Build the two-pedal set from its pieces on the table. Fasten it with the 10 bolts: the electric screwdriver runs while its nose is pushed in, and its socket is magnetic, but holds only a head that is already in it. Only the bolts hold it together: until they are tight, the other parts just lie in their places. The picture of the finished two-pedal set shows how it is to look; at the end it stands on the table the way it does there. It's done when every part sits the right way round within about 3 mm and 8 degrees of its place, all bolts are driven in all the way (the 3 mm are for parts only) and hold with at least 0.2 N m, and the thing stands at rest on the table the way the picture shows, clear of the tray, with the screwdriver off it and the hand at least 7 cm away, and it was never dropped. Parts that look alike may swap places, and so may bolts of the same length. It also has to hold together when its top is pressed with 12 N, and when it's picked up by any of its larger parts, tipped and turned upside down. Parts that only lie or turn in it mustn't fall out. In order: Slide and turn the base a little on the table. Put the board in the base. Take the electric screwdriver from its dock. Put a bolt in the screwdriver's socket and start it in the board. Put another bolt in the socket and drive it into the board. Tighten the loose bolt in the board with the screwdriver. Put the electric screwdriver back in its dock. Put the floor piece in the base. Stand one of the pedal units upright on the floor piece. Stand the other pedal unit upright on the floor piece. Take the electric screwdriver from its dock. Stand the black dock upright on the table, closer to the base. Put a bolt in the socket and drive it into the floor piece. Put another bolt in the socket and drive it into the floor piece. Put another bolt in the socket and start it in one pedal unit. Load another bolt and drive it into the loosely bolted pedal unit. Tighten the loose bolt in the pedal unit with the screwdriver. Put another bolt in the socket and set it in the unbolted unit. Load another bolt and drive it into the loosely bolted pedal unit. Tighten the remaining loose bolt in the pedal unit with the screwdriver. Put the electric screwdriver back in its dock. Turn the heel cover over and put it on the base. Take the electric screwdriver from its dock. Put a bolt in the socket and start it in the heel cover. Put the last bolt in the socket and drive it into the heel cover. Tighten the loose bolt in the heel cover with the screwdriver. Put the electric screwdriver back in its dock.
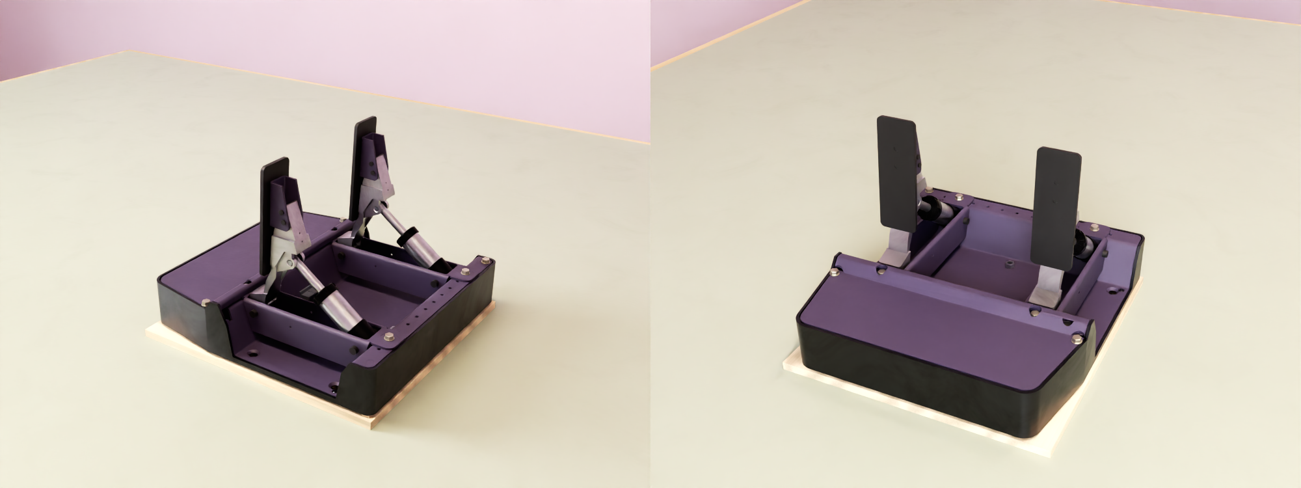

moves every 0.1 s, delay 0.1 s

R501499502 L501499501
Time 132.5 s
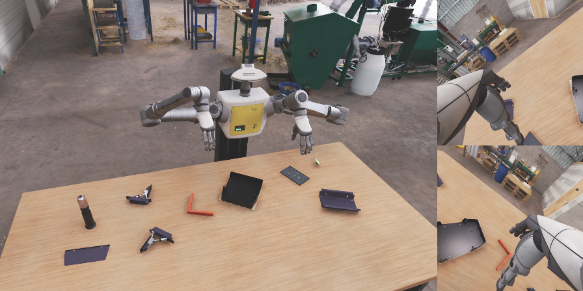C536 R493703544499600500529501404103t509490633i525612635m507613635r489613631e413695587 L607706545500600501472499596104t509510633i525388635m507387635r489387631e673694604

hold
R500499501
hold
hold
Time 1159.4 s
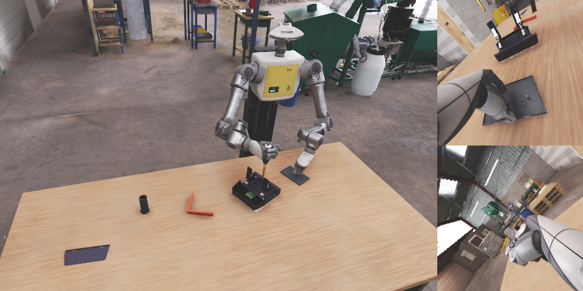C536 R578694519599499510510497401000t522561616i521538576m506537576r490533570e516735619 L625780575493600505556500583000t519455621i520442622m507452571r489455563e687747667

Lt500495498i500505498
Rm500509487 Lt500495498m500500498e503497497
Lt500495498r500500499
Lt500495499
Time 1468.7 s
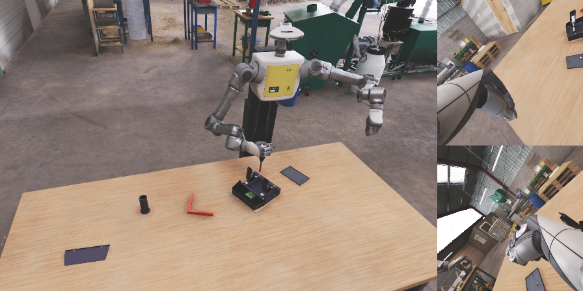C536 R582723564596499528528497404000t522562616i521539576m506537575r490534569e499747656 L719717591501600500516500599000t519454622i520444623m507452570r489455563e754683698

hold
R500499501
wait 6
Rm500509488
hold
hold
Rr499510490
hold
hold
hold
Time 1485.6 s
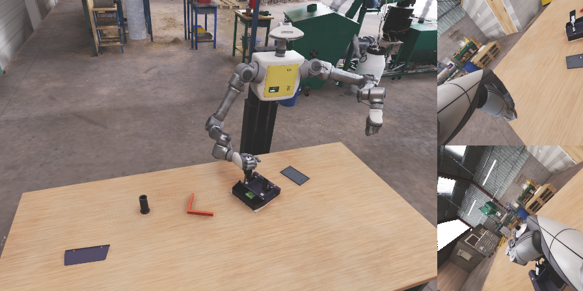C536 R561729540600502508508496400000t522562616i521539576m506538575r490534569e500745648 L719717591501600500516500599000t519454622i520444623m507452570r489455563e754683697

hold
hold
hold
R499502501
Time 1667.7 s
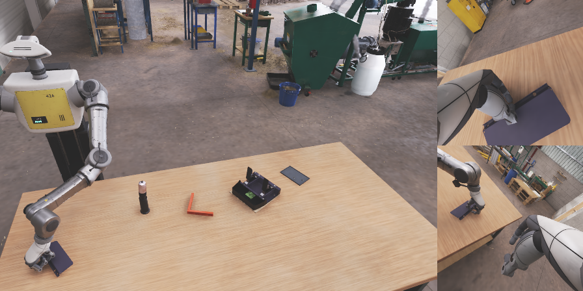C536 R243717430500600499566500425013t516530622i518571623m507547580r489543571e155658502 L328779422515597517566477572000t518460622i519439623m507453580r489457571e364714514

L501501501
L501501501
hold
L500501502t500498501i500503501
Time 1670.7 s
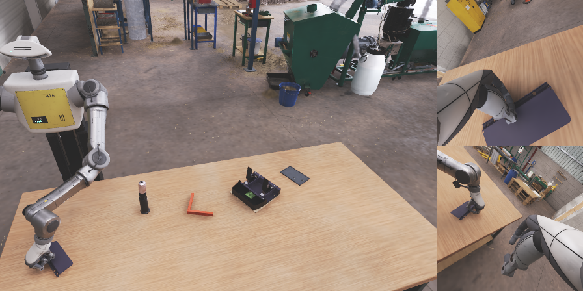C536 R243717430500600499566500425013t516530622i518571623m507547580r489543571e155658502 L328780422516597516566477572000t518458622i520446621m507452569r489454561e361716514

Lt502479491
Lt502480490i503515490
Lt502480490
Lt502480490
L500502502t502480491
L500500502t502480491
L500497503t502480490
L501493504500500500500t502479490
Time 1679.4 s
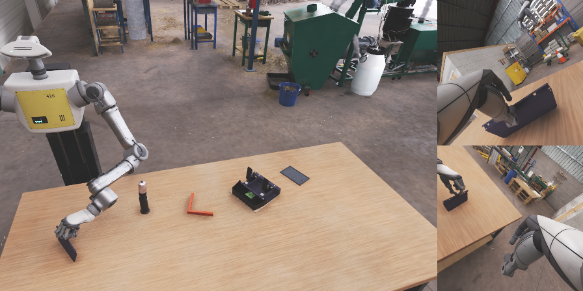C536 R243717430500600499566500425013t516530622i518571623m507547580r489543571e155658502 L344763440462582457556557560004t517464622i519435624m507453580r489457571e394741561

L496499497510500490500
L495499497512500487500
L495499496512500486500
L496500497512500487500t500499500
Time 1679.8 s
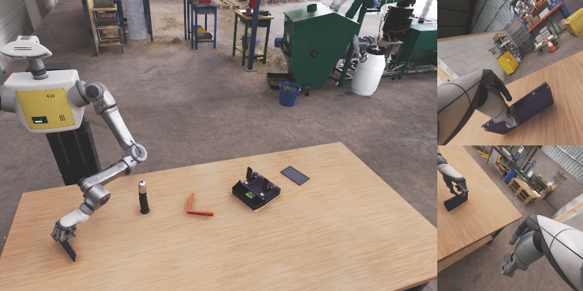C536 R243717430500600499566500425013t516530622i518571623m507547580r489543571e155658502 L343764439476592469564539566004t517464622i519435624m507453580r489457571e394738555

L497501498512500487500
L498502498512500486500
L498502498511499486500
L498503499509499489500
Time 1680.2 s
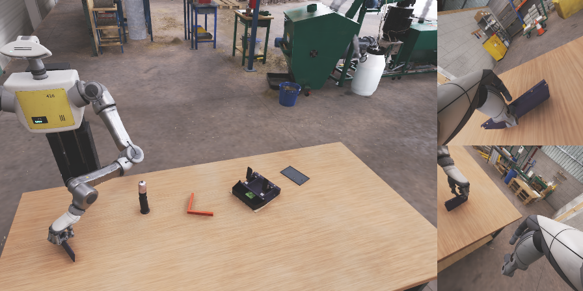C536 R243717430500600499566500425013t516530622i518571623m507547580r489543571e155658502 L342765438495599486569514571004t517464622i519435624m507453580r489457571e392732545

L498504499506500492500
L499505500503500495500t500499500i500501500
L499505500t500496499i500504498m500500499r500499499
L500505501499500500500t500495499i501506498m500500496r500500497
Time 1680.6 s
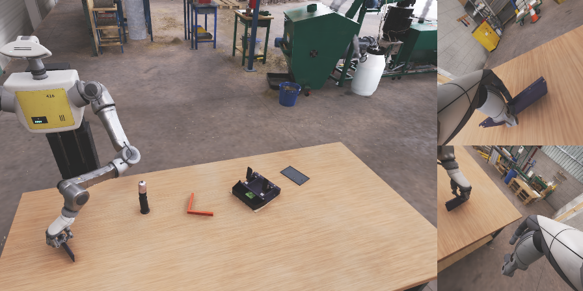C536 R243717430500600499566500425013t516530622i518571623m507547580r489543571e155658502 L342767437505600493569501572003t517463622i519435624m507453580r489457571e390729539

L501504501t500495499i501506498r500500497
L501502502499500501500t500495499i501505499m500500497r500500497
Lt500495499i501505499m500500497r500500497
Lt500494498i501505498m500500497r500500497
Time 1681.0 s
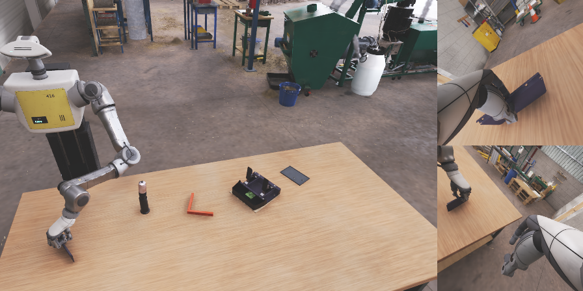C536 R243717430500600499566500425013t516530622i518571623m507547580r489543571e155658502 L342769437505600492569503572000t518457621i520442622m507453575r489456567e389730540

Lt500494498i501506498m500500497r500500497
Lt500493498i501507497m500500497r500499497
Lt500492498i501507497m500500497
Lt500491497i501508496m500499497r500499498
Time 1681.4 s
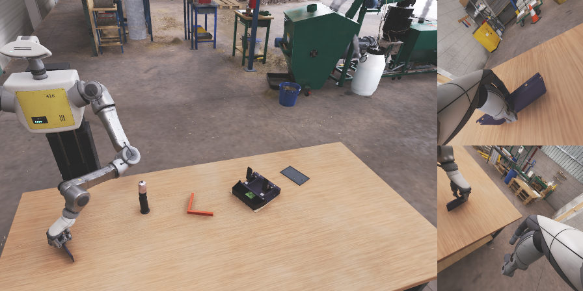C536 R243717430500600499566500425013t516530622i518571623m507547580r489543571e155658502 L342769437505600492569503572000t519456621i520443622m507453571r489456563e389730540

Lt500491497i501509496r500499498
Lt501491497m500499498
Lt501490496r500499499
Lt501490496r500499499
Lt501490496
Lt501490496
Lt501490496i502509495
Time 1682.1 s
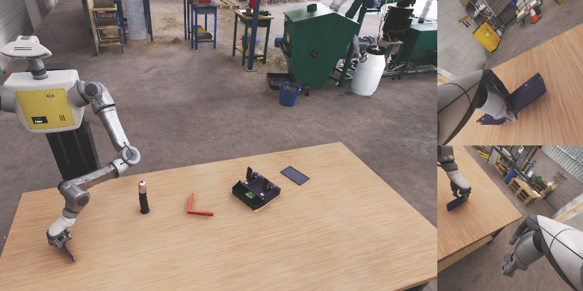C536 R243717430500600499566500425013t516530622i518571623m507547580r489543571e155658502 L342769437505600492569503572000t519456622i520444622m507452568r489454560e389730540

Lt501490496
Lt501490496
Lt500490496
Lt500490496
Lt500490496
Lt500490496
Lt500490496
Lt500490496
Lt500490496
Lt500490496
Lt501490496
Lt501490496
Lt501490496
Lt501491496
Lt501491496
Lt501490496
Lt501490496
Lt501491496
Lt501491496
Lt501491496
Lt501490496
Lt501491496
Lt501491496
Lt501491496
Lt501491496
Lt501491496
Lt501490496
Lt501490496
Lt501491496
Lt501491496
Lt501491496
Lt501491496
Lt501491496
Lt501491496
hold
Lt501491497
hold
hold
hold
Lt501490496
Lt501490496
Lt501491496
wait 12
L501498501
L501496501
L501490501
L500482501t501490497i501509495
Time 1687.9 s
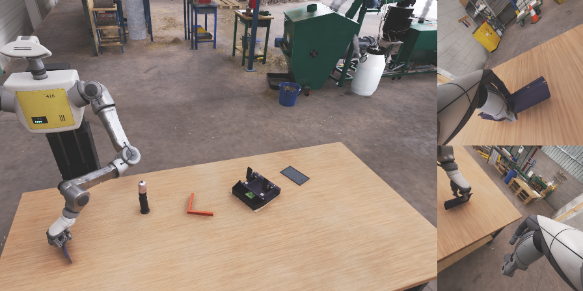C536 R243717430500600499566500425013t516530622i518571623m507547580r489543571e155658502 L342768437505600492569503572000t519456621i520444622m507452568r489454560e390730540

L500473501
L500465501
L500458501
L501453499t502491496
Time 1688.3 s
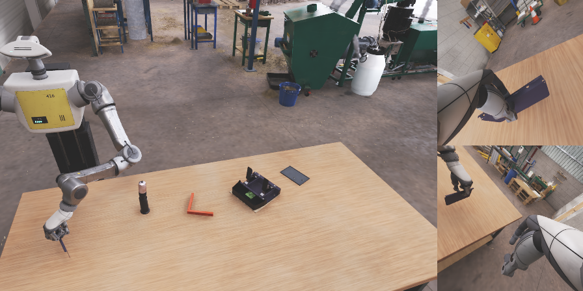C536 R243717430500600499566500425013t516530622i518571623m507547580r489543571e155658502 L342756437505600491569503572000t519456622i520444623m507452568r489454560e392727538

L501450499500500500500
L500448500
L501446502
L501447503
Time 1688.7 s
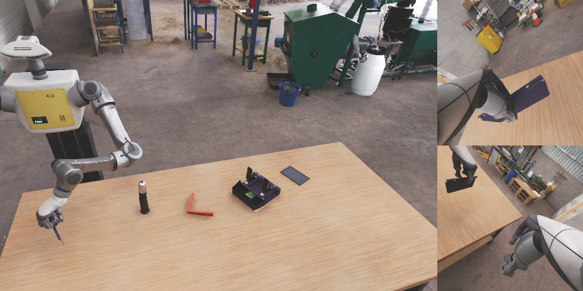C536 R243717430500600499566500425013t516530622i518571623m507547580r489543571e155658502 L342733437505599491569503572000t519456622i520444623m507452568r489454560e396716531

L501449503
L501455502
L501464501
L500475501
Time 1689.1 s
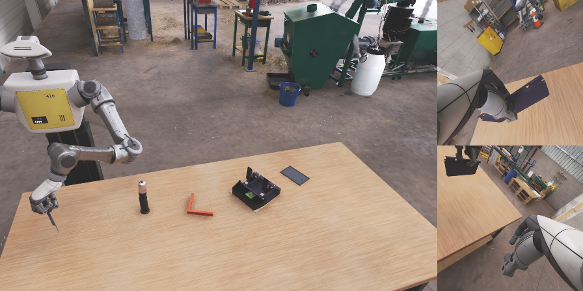C536 R243717430500600499566500425013t516530622i518571623m507547580r489543571e155658502 L342716437505599491569503572000t519456622i520444623m507452568r489454560e397708527

L500486502
hold
hold
hold
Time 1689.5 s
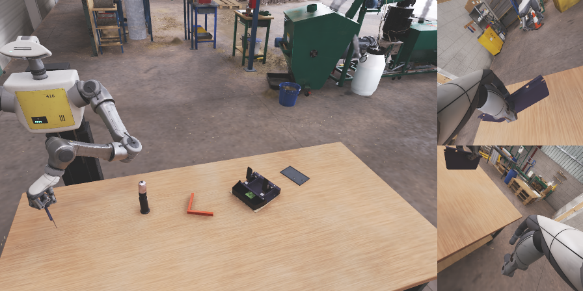C536 R243717430500600499566500425013t516530622i518571623m507547580r489543571e155658502 L342711438505600491569503572000t519456622i520444623m507452568r489454560e398704525

Lt501491496
Lt501491496
Lt501491496
Lt501491496
Lt501491496 B499503500
Lt501491496 B498508500
L502498502t501491496 B497516500
Lt501491496 B495524500
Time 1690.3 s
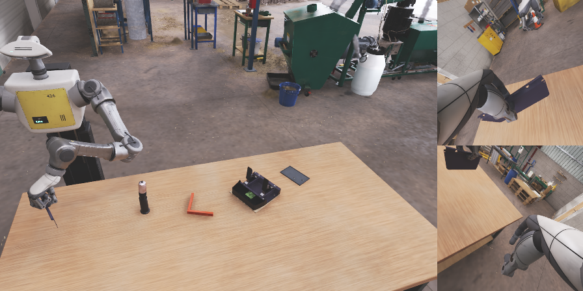C536 R244717430500600499566500425013t516530622i518571623m507547580r489543571e157658503 L343711438505600491569503572000t519456622i520444622m507452568r489454560e399704526

Lt501491496 B493531500
Lt501491496 B492537500
Lt501491496 B491544500
Lt501491496 B489550499
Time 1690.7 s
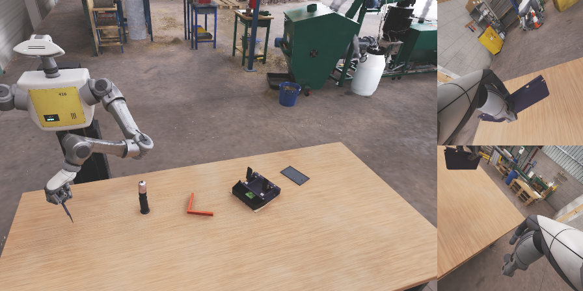C536 R260717438500600499566500425013t516530622i518571623m507547580r489543571e172658511 L359711446505600491569503572000t519456622i520444622m507452568r489454560e415704533

Lt501491496 B488555499
Lt501491496 B487560500
L501498502t501491496 B486564500
Lt501491496 B485566500
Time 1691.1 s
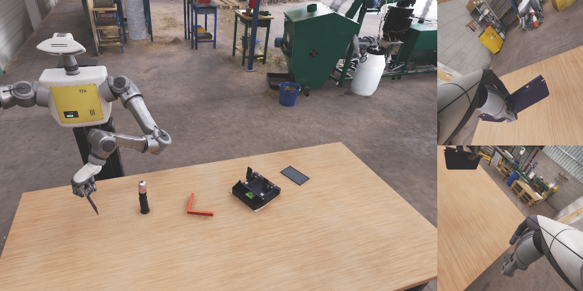C536 R279717448500600499566500425013t516530622i518571623m507547580r489543571e188658519 L378711456505600491569503572000t519456622i520444622m507452568r489454560e431704542

Lt501491496 B484569500
Lt501491496 B484571500
Lt501491496 B484573499
Lt501491496 B484573500
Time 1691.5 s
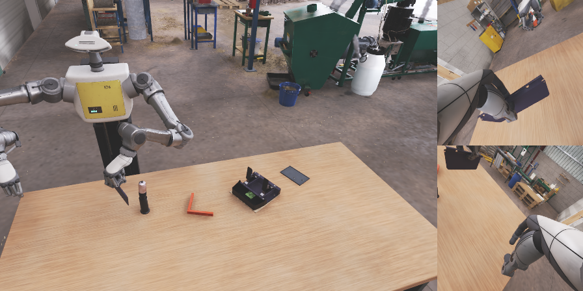C536 R309717464500600499566500425013t516530622i518571623m507547580r489543571e222658537 L408711472505600491570503572000t519456622i520444622m507452568r489454560e464704559

Lt501491496 B484572500
Lt501491496 B485571500
Lt501491496 B485569499
Lt501491496i502510494 B486566500
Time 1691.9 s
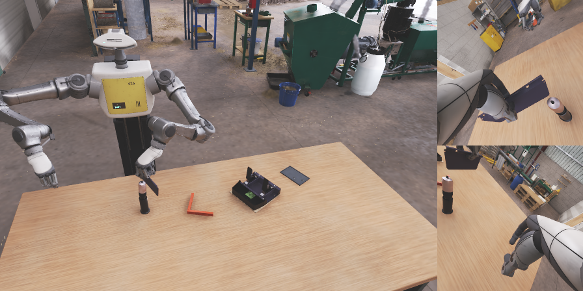C536 R336717478500600499566500425013t516530622i518571623m507547580r489543571e249658551 L435711485505600491570503572000t519456622i520444622m507452568r489454560e491704572

Lt501491496 B486563500
Lt501491496 B487558500
Lt501491497 B488554500
Lt501491497 B490548500
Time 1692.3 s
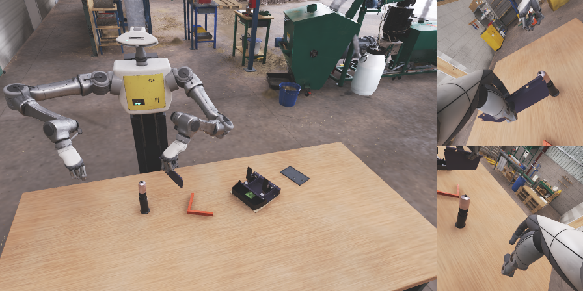C536 R357717488500600499566500425013t516530622i518571623m507547580r489543571e267658560 L456711496505600491570503572000t519456622i520444622m507452568r489454560e509704581

Lt501491497 B491542500
Lt501490496 B492535499
Lt501490496 B494528500
Lt501490496 B495522500
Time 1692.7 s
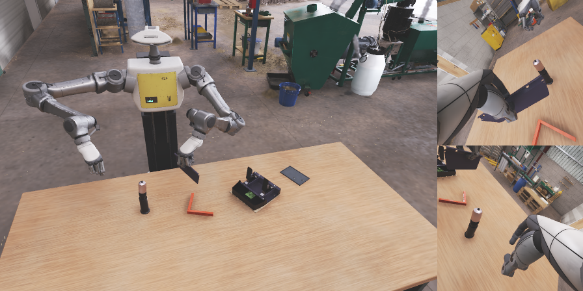C536 R372717496499600499566500425013t516530622i518571623m507547580r489543571e283658568 L471711504504600491570503572000t519456622i520444622m507452568r489454560e525704590

Lt501491496 B497514500
Lt501491496 B498507500
Lt501491496
Lt501491496
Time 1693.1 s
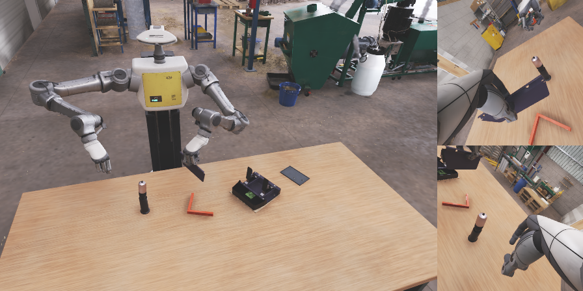C536 R377717499500600499566500425013t516530622i518571623m507547580r489543571e289658571 L476711506505600491570503572000t519456622i520444622m507452568r489454560e532704593

Lt501491496
Lt501491496
Lt501491496
Lt501491497
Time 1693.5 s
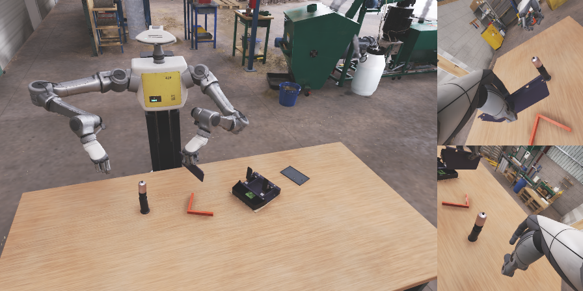C536 R376717499500600499566500425013t516530622i518571623m507547580r489543571e289658572 L475711506505600491570503572000t519456622i520444622m507452568r489454560e531704593

Lt501491497
Lt501490496
Lt501490496
Lt501490496
Lt501490496
Lt501490496
Lt501490496
Lt501490496
Lt501490496
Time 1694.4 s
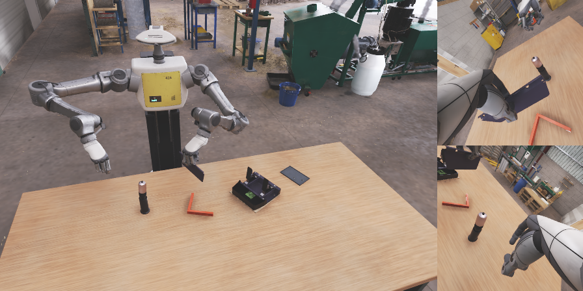C536 R376717498500600499566500425013t516530622i518571623m507547580r489543571e289658572 L475711506505600491570503572000t519456622i520444622m507452568r489454560e531704593

Lt501490496
Lt501490496
Lt501490496
Lt501490496
Lt501490496
Lt501490496
Lt501490496
Lt501490496
Lt501490496
Lt501490496
Lt501490496
Lt501490496
Lt501490496
Lt501490496
Lt501490496
Lt501490496
Lt501490496
Lt501490496
Lt501490496
Lt501490496i502509495
Lt501490496
Lt500491496
Lt500491496i501510495
Lt501491496
